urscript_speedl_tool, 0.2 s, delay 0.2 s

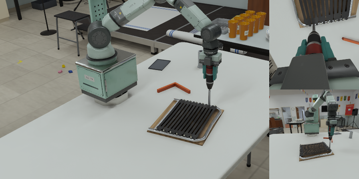R 302 822 1609, 0 100 0, -88 0 48, 37. Camera 1006, -4 47 88, 100 8 0

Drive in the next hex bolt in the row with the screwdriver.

speedl(in_tool([0.000, -0.001, 0.013, 0.00, 0.00, 0.00]), a=5)
rq_move(254)
